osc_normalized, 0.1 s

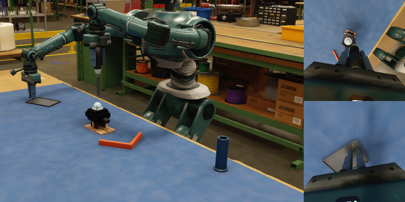R 531 -446 792, 0 0 -100, 13 -99 0, 12. L 427 23 1033, -1 0 -100, -98 -17 1, 34. Base. Camera 1268 1432 1377, -60 -74 -30, -78 62 2

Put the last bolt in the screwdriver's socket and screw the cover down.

[-0.008, 0.005, -0.012, 0.000, 0.000, -0.028, 0.77, 0.000, 0.000, 0.000, 0.000, 0.000, 0.000, 1.00, 0.000, 0.000, 0.000]
